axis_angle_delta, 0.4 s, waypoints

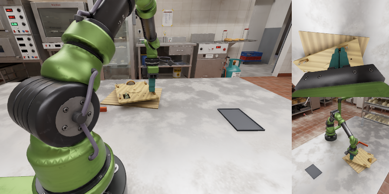R 467 -170 58, 0 0 -100, -100 -6 0, 6. Camera -174 -122 314, 90 -2 -43, -3 -100 -1

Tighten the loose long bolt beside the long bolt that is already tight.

position: 0.3 -0.1 0.0; rotation: -0.01 0.00 -1.00 35.9; gripper: 0.6
